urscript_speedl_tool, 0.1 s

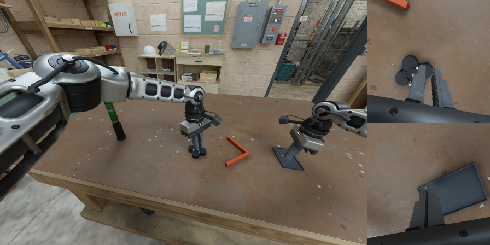R 420 391 328, -12 99 1, 40 4 91, 2. L 59 359 352, 15 98 -12, -78 4 -62, 12. Base. Camera 441, 0 57 82, 100 0 0

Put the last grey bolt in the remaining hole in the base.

speedl(in_tool([0.201, -0.111, 0.023, 0.15, 0.60, -0.19]), a=5) # right
rq_move(255) # right
speedl(in_tool([0.033, 0.088, -0.091, 0.33, 0.22, -1.10]), a=5) # left
rq_move(227) # left
set_base([0.000, 0.000, 0.00])
